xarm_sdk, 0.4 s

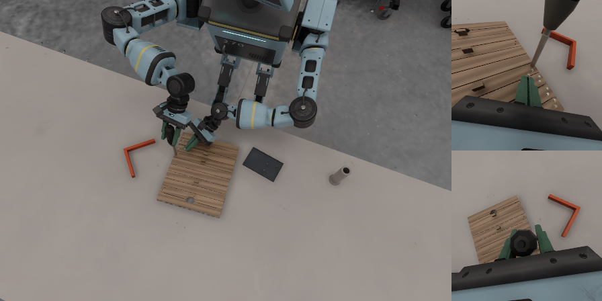R 616 -148 940, 54 -10 -83, -18 -98 0, 35. L 568 -108 794, 66 -48 -57, -58 -81 0, 2. Base. Camera 1010 138 1811, -42 -8 -90, -28 96 5
right.set_servo_cartesian([616.0, -147.9, 940.2, 179.9, -33.6, -10.1])
right.set_gripper_position(270)
left.set_servo_cartesian([567.9, -107.6, 793.6, 179.8, -55.1, -35.6])
left.set_gripper_position(12)
base.move(0.0, 0.0, 0.0)

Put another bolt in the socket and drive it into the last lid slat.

right.set_servo_cartesian([616.1, -148.0, 935.6, 180.0, -33.3, -10.1])
right.set_gripper_position(1)
left.set_servo_cartesian([568.3, -107.0, 790.5, 179.7, -54.6, -35.5])
left.set_gripper_position(1)
base.move(0.1, 0.2, 0.0)
